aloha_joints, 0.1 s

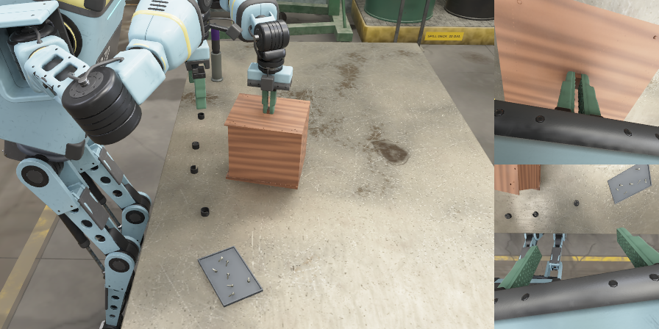R joints 114 57 -72 126 -73 106 59, 359 -244 367, 0 0 -100, 24 -97 0, 110. L joints 106 2 -96 68 -90 84 -35, 522 -31 197, 0 1 -100, 98 -20 -1, 7. Torso joints 472. Base. Camera 491 -1191 881, -2 80 -60, 100 2 0
[1.846, 0.036, -1.667, 1.188, -1.563, 1.473, -0.619, 0.06, 1.986, 0.988, -1.263, 2.203, -1.282, 1.851, 1.028, 1.00, 0.472, 0.000, 0.000, 0.000]

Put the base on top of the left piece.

[1.863, 0.043, -1.658, 1.202, -1.551, 1.490, -0.612, 0.23, 1.949, 1.010, -1.319, 2.235, -1.347, 1.791, 1.016, 0.84, 0.471, 0.000, 0.000, 0.000]
